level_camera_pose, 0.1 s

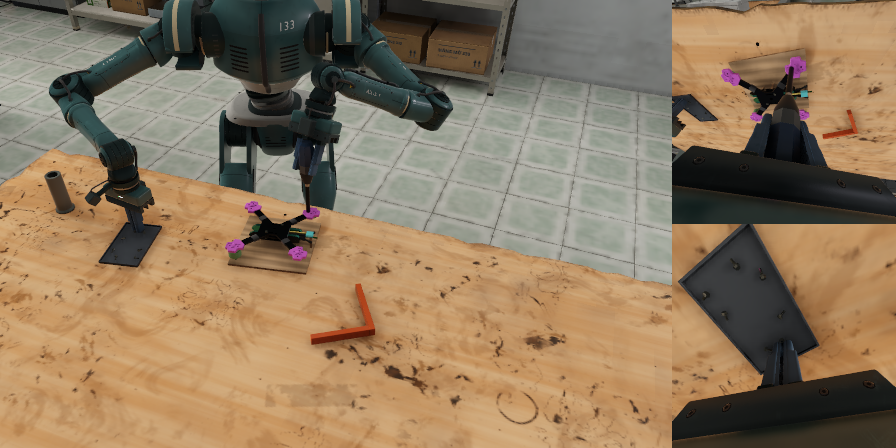R -493 889 1074, 0 100 -1, -89 0 46, 2. L -71 720 1082, -25 89 -38, 83 0 -55, 34. Base. Camera 905, 0 63 77, 100 0 0
R377722519500600499411500546002 L482680521475589462583500445034 B500500500

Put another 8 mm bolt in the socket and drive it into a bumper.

R377723519500600500411500546000 L482681521475589463583500445000
